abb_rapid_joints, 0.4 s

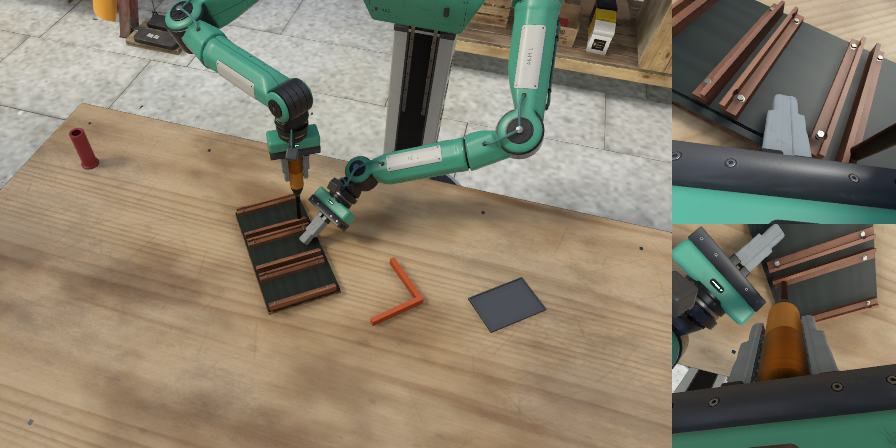R joints 62 39 -75 103 -111 92 31, 556 -168 185, 1 1 -100, 51 -86 0, 33. L joints 50 10 -98 78 -14 -42 -94, 615 -129 30, 73 -46 -51, -54 -84 0, 0. Torso joints 733. Base. Camera 1411 192 1122, -61 -19 -77, -30 95 0
T_ROB_R: MoveAbsJ [62.4,38.8,-74.8,103.4,-111.5,91.6,31.0], vmax, fine, tool0;
T_ROB_R: g_MoveTo 32.8;
T_ROB_L: MoveAbsJ [50.0,9.9,-97.7,77.6,-13.8,-41.6,-93.8], vmax, fine, tool0;
T_ROB_L: g_MoveTo 0.0;
Set_torso [733.1];
Set_base [0.0,0.0,0.0];

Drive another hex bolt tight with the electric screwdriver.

T_ROB_R: MoveAbsJ [62.2,38.7,-75.1,102.9,-111.7,91.4,30.8], vmax, fine, tool0;
T_ROB_R: g_MoveTo 23.0;
T_ROB_L: MoveAbsJ [50.0,9.5,-98.3,76.5,-12.2,-41.2,-94.4], vmax, fine, tool0;
T_ROB_L: g_MoveTo 3.1;
Set_torso [732.0];
